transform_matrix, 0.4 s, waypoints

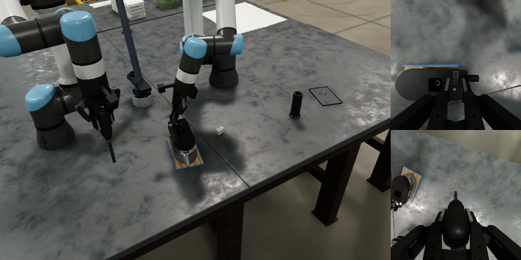R 500 -280 317, 0 -1 -100, 26 -97 1, 35. L 338 14 126, -9 -34 -94, -97 26 0, 20. Camera 1306 -400 865, -70 36 -62, 49 87 -5
right matrix: 0.966 0.258 -0.002 0.500 0.258 -0.966 -0.012 -0.280 -0.005 0.011 -1.000 0.317; gripper: 0.035
left matrix: -0.242 -0.966 -0.086 0.338 -0.906 0.257 -0.337 0.014 0.347 -0.004 -0.938 0.126; gripper: 0.020

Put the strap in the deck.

right matrix: 0.966 0.258 0.002 0.500 0.258 -0.966 -0.014 -0.280 -0.001 0.014 -1.000 0.318; gripper: 0.000
left matrix: -0.242 -0.966 -0.087 0.338 -0.907 0.257 -0.335 0.016 0.346 -0.002 -0.938 0.134
